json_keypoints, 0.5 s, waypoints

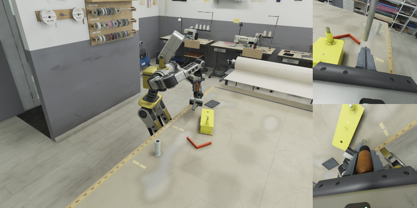R 379 -162 324, -1 1 -100, -64 -77 0, 33. L 372 -143 140, 0 -98 -21, -100 0 -1, 2. Base. Camera 639 -1623 982, -33 81 -48, 93 38 1
{"right": {"points": [380.1, -163.5, 444.5, 396.3, -142.0, 324.6, 362.3, -182.4, 324.4]}, "left": {"points": [372.5, -25.7, 164.6, 361.5, -143.0, 139.4, 383.2, -143.1, 139.6]}, "base": [0.0, 0.0, 0.000]}

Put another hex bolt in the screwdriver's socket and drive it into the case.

{"right": {"points": [376.0, -160.2, 440.5, 381.7, -151.3, 320.5, 368.8, -166.6, 320.4]}, "left": {"points": [372.2, -25.8, 165.0, 362.0, -143.1, 139.7, 382.0, -143.1, 139.9]}}
